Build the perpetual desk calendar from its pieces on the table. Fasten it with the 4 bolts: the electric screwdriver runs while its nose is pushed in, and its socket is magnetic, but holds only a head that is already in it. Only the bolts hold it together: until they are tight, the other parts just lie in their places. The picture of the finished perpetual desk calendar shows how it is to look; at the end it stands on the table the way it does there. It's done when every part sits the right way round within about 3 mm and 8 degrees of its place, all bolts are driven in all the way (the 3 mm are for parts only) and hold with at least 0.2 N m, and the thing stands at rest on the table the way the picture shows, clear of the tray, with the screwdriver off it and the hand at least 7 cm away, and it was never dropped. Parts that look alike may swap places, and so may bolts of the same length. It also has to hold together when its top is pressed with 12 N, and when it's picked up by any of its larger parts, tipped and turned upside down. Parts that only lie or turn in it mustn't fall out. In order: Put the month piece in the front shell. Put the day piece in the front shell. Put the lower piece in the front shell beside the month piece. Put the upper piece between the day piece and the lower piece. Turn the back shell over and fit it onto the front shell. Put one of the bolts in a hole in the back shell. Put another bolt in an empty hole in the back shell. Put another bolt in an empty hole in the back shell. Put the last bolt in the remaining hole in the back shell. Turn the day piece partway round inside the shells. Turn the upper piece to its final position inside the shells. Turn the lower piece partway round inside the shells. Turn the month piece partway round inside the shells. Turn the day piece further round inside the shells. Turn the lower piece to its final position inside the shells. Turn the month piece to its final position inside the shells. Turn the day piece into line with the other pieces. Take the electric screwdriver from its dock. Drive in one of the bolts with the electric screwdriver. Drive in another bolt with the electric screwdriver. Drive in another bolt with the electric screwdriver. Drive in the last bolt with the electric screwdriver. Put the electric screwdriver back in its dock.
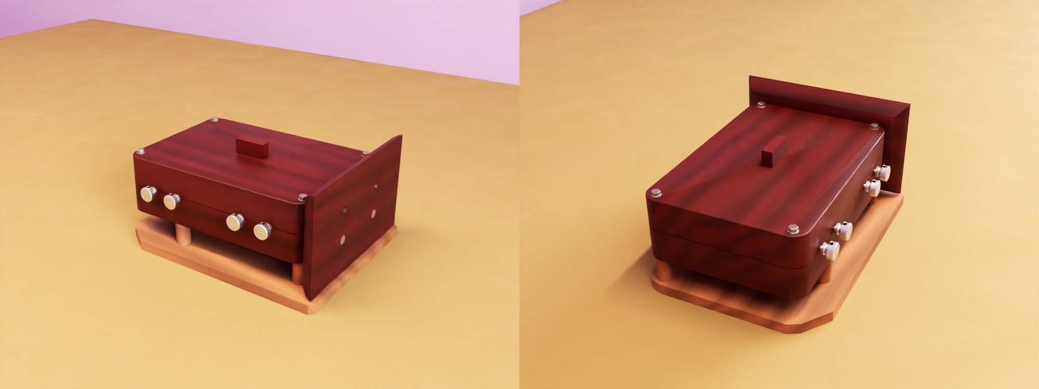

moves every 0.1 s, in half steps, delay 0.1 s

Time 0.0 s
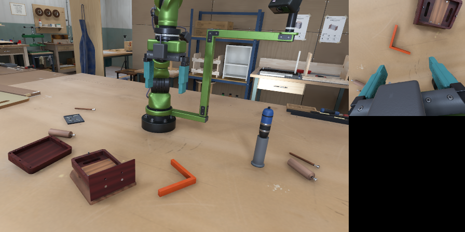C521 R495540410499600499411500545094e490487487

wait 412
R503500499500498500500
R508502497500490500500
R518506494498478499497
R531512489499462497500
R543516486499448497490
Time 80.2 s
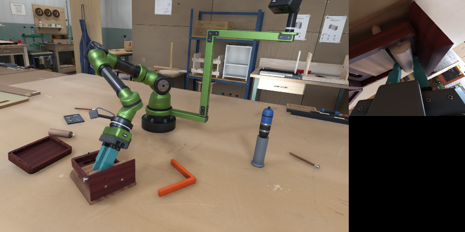C521 R450599392468576443563472428029e425525483

hold
R500502500501500498500
hold
hold
hold
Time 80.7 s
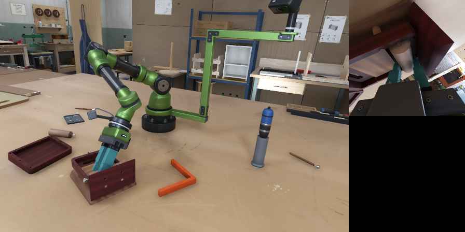C521 R450599392470577444563472427029e425526483

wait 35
R500500500500500500514
R500500500500500500506
hold
hold
hold
hold
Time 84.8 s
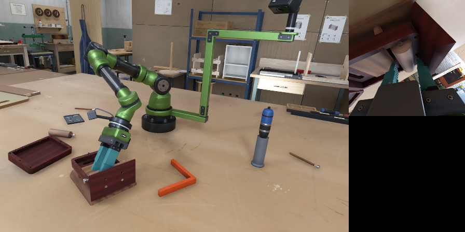C521 R450599392469577444563472427042e425526483

hold
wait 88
R502496501
R503488503
R505476509
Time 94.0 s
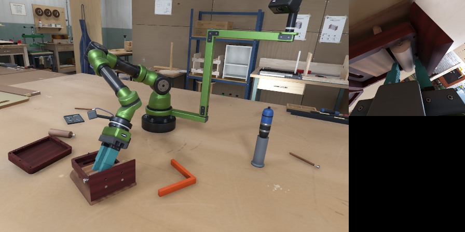C521 R450598392470577444563472427035e425525483

R506466511e502484516
R508462512
R507464509
R505472509
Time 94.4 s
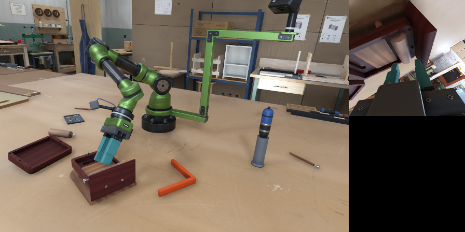C521 R452591395469577444563471427035e426522486

R504484506
R501492503
R500498500
hold
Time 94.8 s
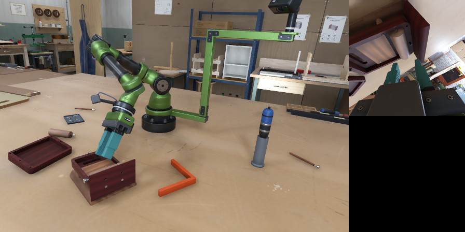C521 R452588396470577444563472427035e427519488

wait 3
Re506492502
Re525466502
Re542444503
Re554438501
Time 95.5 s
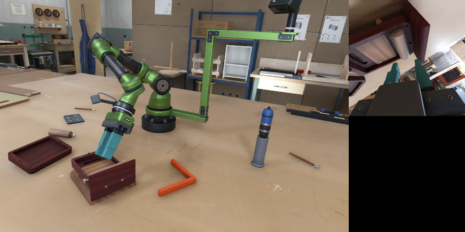C521 R452588396469577444563472427035e429516488

Re556442500
Re559448499
Re560452497
Re561458495
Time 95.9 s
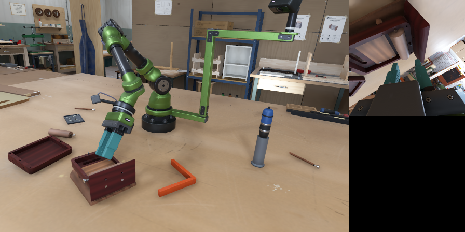C521 R452588396469577444563472427035e441503488

Re561464495
Re559468494
Re557474494
Re555478493
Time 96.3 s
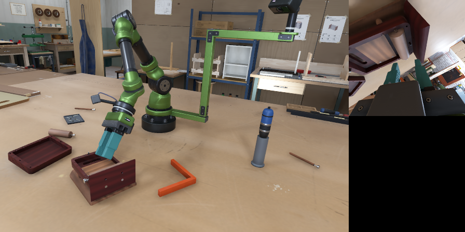C521 R452588396470577444563471427035e454495487

Re539486495
hold
hold
hold
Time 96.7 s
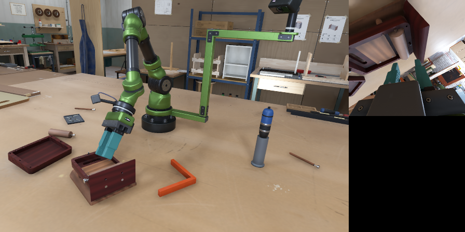C521 R452588396470577444563471428035e462492486

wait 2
R497500501
R492498508502502496500
R484494517505504493504
R471492533511508489500
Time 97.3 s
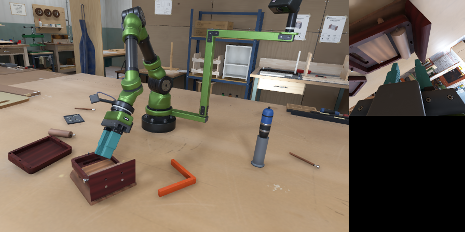C521 R451588397470578445561471426035e462492487

R456488549515514485509
R442482565517520479500
R435476572521522476505
R433474576525524478500
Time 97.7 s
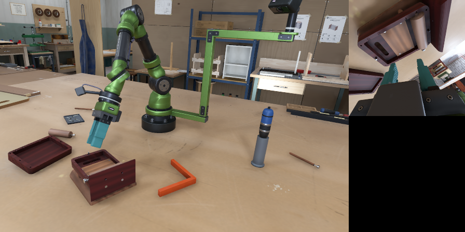C521 R440584409475587457548473417049e459490495

R434476579525524478504
R435480581526524479500e489498530
R434486583526526480500e501498513
R434496579527526483500
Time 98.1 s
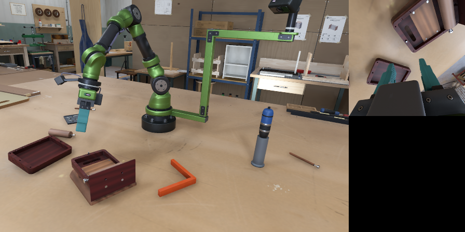C521 R426579426484596478528483406053e455489505

R433508576528526486500
R432524573528526486500
R432534573527526488506
R433540576528526490500
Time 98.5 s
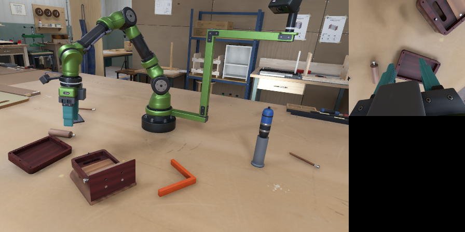C521 R411582443493600500508500400053e450492505

R435540577530524491500
R435538577529524493497
R437536573528524495500
R442532565526522496500
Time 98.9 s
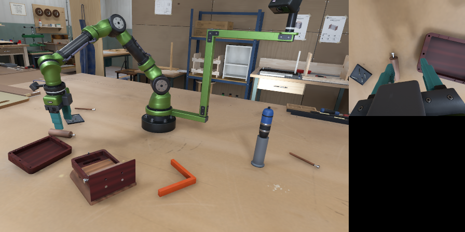C521 R397591459502598522490522403059e440499502

R451524553523518497507
R466516540516512498500
R479510524509508499500
R489506511
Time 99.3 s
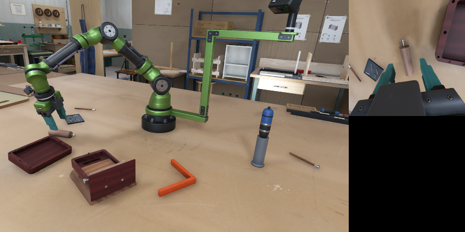C521 R388596470508593535479536409056e433507499

R497502503502500501500
R500500500
hold
hold
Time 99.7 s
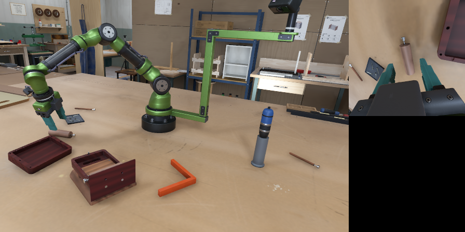C521 R387596471508593536478537410056e432508498

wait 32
R500500500500500500497
R501506503
R503516503500500500489
R507534509
R511550515500500500494
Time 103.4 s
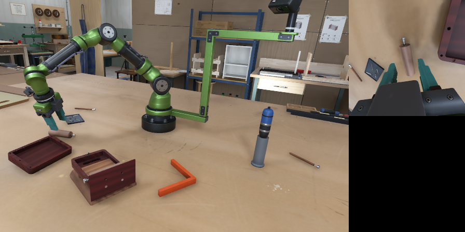C521 R387597471508593536478537410045e432508498

R510552517
R506544516
R503530512
R503516508
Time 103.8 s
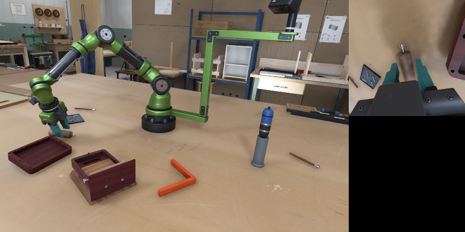C521 R389608474508593536479537410039e429510499

R501506503
R500502500500500500503
R500500500
R500500500500500500481
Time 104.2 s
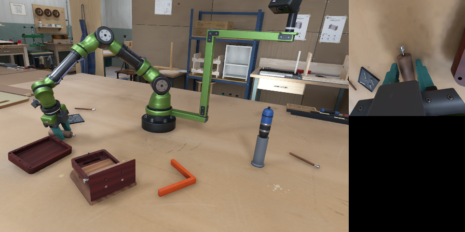C521 R389610476508593536478537410039e429511499

hold
hold
hold
hold
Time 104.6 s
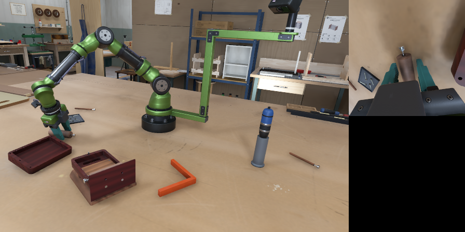C521 R389610476508593536478537410035e429511499

hold
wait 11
R500496500
R500488500
R502472496499504502500e508488508
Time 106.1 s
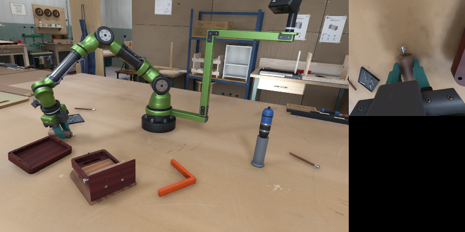C521 R389610476508593536479537410029e429511499

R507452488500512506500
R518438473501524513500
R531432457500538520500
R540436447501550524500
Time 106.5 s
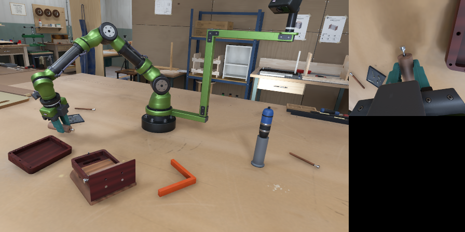C521 R391600473507593535468535412029e433506500

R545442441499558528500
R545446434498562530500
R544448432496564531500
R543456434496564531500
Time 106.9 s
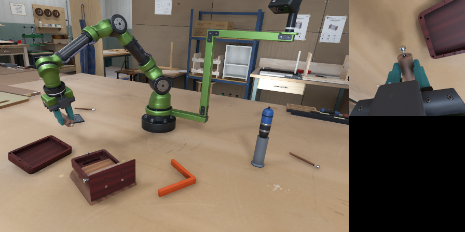C521 R401587460501595532429524434030e443499495

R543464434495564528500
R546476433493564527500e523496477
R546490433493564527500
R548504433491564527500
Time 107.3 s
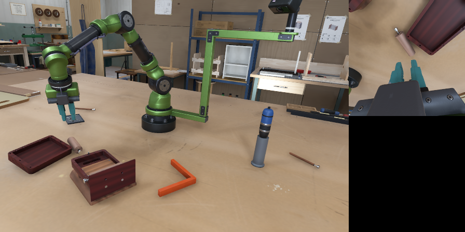C521 R411579445495596529403502475020e450496490

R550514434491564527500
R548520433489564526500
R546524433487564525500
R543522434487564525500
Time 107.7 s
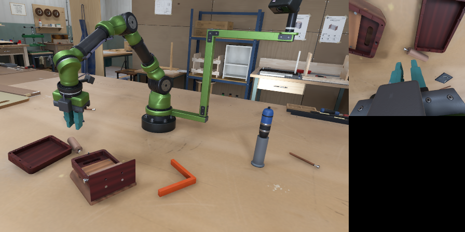C521 R421582430489596526404483522020e454497482

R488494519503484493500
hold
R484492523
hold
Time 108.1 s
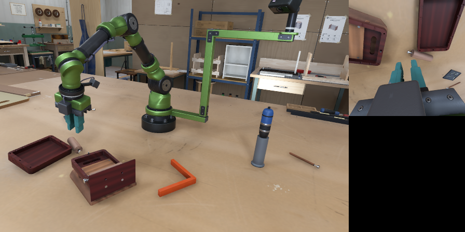C521 R422582429488596525406481528020e455498481

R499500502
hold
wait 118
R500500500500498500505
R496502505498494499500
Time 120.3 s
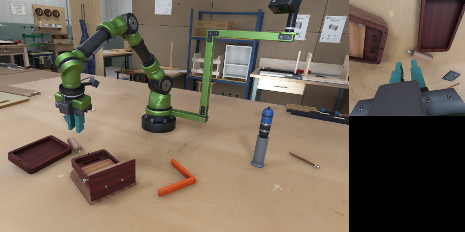C521 R422582429489596525406482527020e455498481

R490506513497488497508
R483512530495474491500
R475518544493462486509
R468524554492450483500
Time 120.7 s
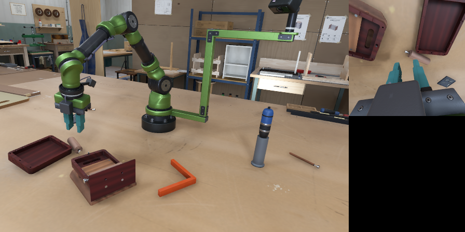C521 R419584433490597521402487513035e454496484

R463528562489442485508
R461530566487438486500
R461528566485438485506
R466526560486442487500
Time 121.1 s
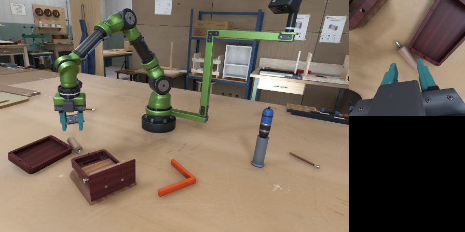C521 R411590447494599509404497471050e451493496

R472524551488450493500
R480516537491464496500
R487510525494478498500
R493504510498490499500
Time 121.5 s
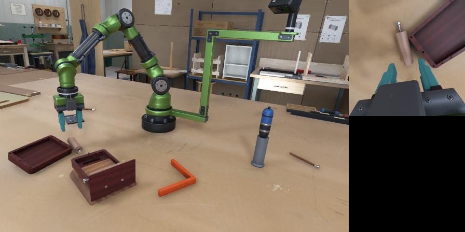C521 R406595457498600500419498442050e448493505

R498502504500498500505
hold
hold
hold
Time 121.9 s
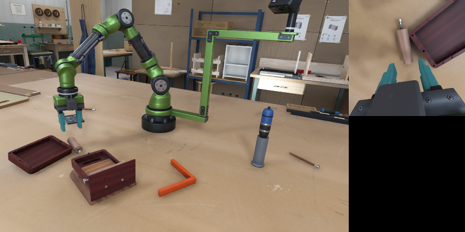C521 R405595458498600499420498440055e447493506

R498500499500500500497
hold
R500500500
hold
hold
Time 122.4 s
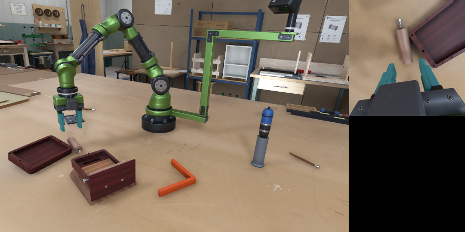C521 R405595458498600499420498440052e447493506

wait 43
R500502500500500500503
R500506500
R500516500500500500492
R500530500
R498538499500500500488
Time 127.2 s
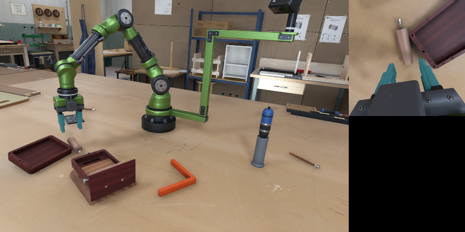C521 R405597458498600499420498440052e447494506

R498538499
R498536499500500500485
R500530500
R500524500
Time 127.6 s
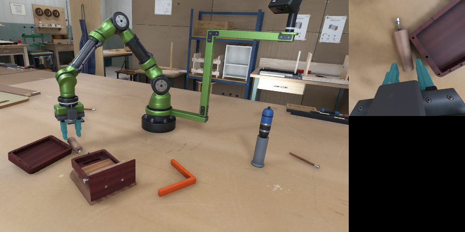C521 R405605458499600499420498440039e442497504

R500520500
R500514500
R500510500500500500503
R500506500
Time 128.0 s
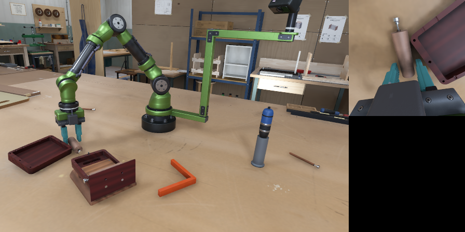C521 R405609458499600499420498440039e440499503

hold
R502500501500500500496
R502500501500500500478
R500500500
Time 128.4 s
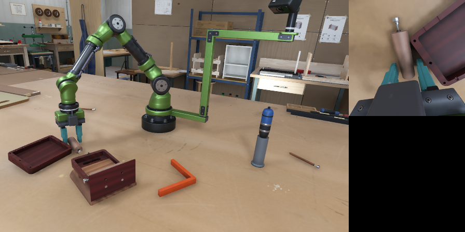C521 R405610458499600499420498440042e440499503

hold
hold
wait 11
R500496500
R500488500
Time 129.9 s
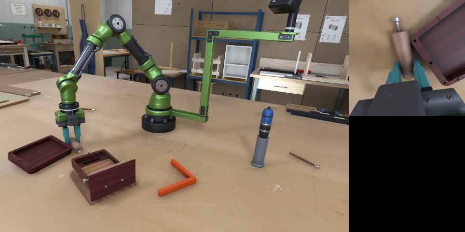C521 R405610458499600499420498440029e440499503

R500476500
R498466499
R502456496502502501500
R507446494502508501500
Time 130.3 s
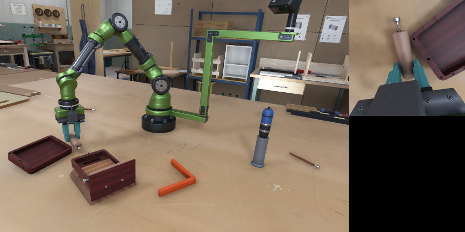C521 R405605458499600499420498440029e442497504

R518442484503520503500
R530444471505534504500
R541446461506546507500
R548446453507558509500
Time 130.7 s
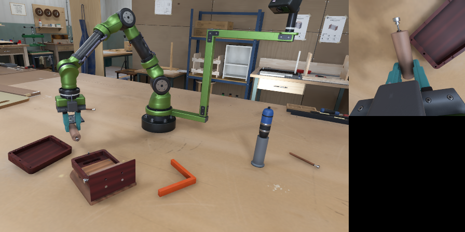C521 R409593454496600502412498453029e450492503

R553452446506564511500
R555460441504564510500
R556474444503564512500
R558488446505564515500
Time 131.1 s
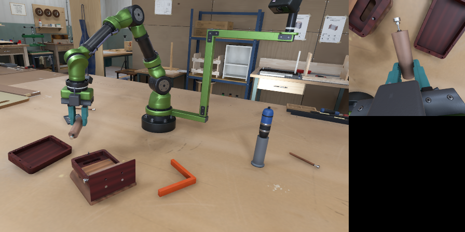C521 R420583443491599509400491496030e459489497

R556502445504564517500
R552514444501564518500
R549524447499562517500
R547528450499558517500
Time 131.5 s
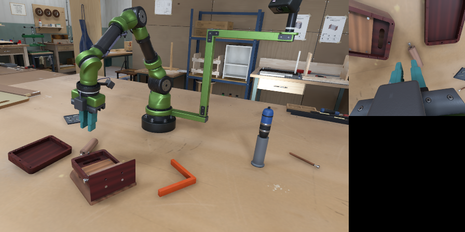C521 R432583430485597517412479542020e463492487

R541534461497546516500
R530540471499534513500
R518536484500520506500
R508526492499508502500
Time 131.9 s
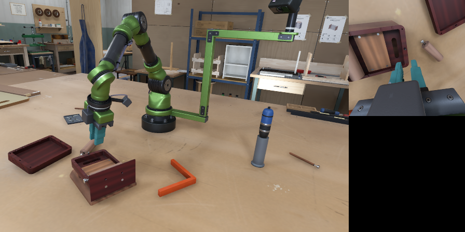C521 R441590422481596522435471570020e464497476

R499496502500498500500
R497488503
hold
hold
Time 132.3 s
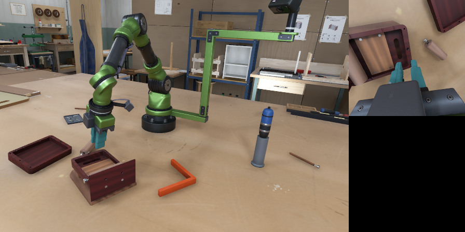C521 R441591421480595522436470571020e464498474

hold
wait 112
R499500502501500498505
R495500507499494497500
R489500517498486495509
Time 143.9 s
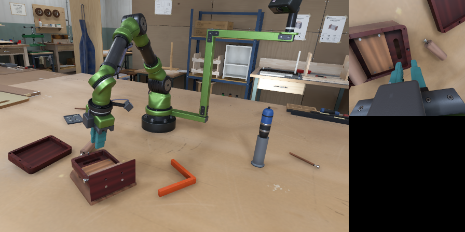C521 R441591421481596522435471571020e464498474

R479500530497476488500
R470502540494466482516
R464504550491456481500
R461504555489450480509
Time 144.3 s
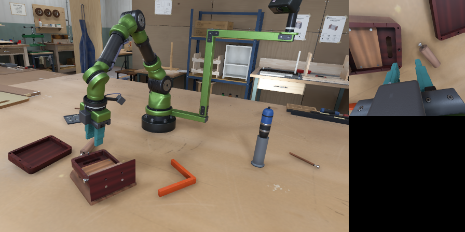C521 R436592428486598516420480556037e462494481

R458502558489448480500
R459500556490452483505
R465500548490460487500
R474504537491468492500
